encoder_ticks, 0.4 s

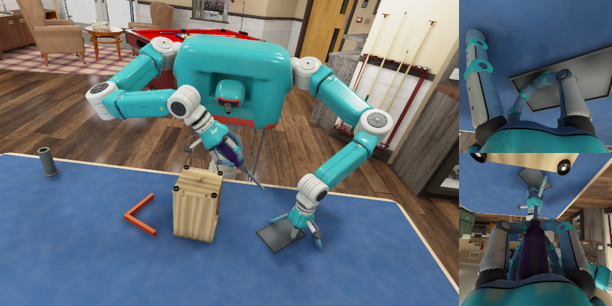R joints 66 32 -52 101 85 -62 -66, 434 48 280, 2 71 -70, -77 46 44, 25, tips 0 -20 123, 18 0 123, 0 19 122, -19 0 123. L joints 60 54 -86 91 -105 61 27, 442 289 3, 0 -1 -100, 89 -45 0, 0, tips 0 6 110, 88 0 115, 0 -6 111, -89 0 115. Torso joints 477. Base. Camera 1038 39 695, -83 -1 -55, -9 99 11
2804,2410,1453,3202,3015,1339,1302,25,0,-20,123,18,0,123,0,19,122,-19,0,123,2725,2660,1065,3087,851,2745,2352,0,0,6,110,88,0,115,0,-6,111,-89,0,115,477,0,0,2048

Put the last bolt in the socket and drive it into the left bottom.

2805,2410,1453,3201,3016,1339,1302,10,0,0,112,-10,0,106,-1,-8,105,12,0,103,2724,2660,1064,3084,849,2744,2352,0,0,3,108,81,0,119,0,-1,108,-87,0,116,477,0,0,2048
